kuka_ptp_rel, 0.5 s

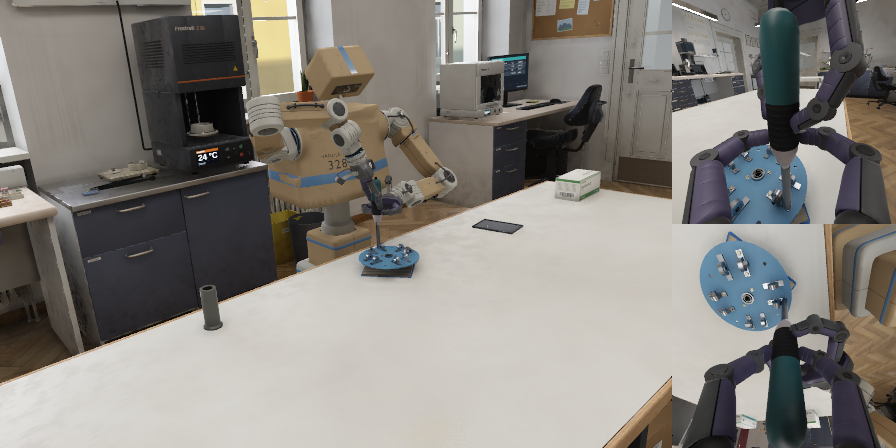R joints 124 35 -102 124 -60 16 26, 357 -125 182, 12 34 -93, -94 35 1, 24, tips 0 -19 145, 0 21 146. L joints 41 18 -82 111 12 -19 127, 361 -133 154, 42 -91 1, -91 -42 0, 24, tips 0 21 129, 0 -20 130. Torso joints 400. Base. Camera 1536 -1216 643, -75 59 -31, 63 77 -7

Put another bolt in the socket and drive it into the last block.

R: PTP_REL {A1 -0.02, A2 0.07, A3 -0.02, A4 0.03, A5 -0.01, A6 -0.02, A7 -0.05}
R: GRIP(9.1)
L: GRIP(33.9)
L: SET_thumb({thumb_x 0.0, thumb_y 22.6, thumb_z 8.6})
L: SET_index({index_x 0.0, index_y -32.1, index_z 16.1})
